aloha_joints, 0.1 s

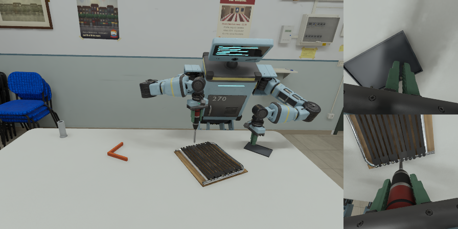R joints 111 59 -71 134 -84 101 51, 371 -242 195, -1 1 -100, 39 -92 -1, 37. L joints 92 39 -86 130 -113 93 10, 344 127 32, -1 -1 -100, -99 -17 1, 8. Torso joints 384. Base. Camera 1411 -408 654, -92 2 -38, 1 100 2
[1.613, 0.678, -1.501, 2.276, -1.978, 1.624, 0.174, 0.07, 1.936, 1.034, -1.239, 2.335, -1.468, 1.770, 0.894, 0.34, 0.384, 0.000, 0.000, 0.000]

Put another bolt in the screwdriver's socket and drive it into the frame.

[1.557, 0.662, -1.444, 2.285, -2.002, 1.677, 0.588, 0.08, 1.938, 1.034, -1.237, 2.335, -1.464, 1.771, 0.895, 0.24, 0.384, 0.000, 0.000, 0.000]
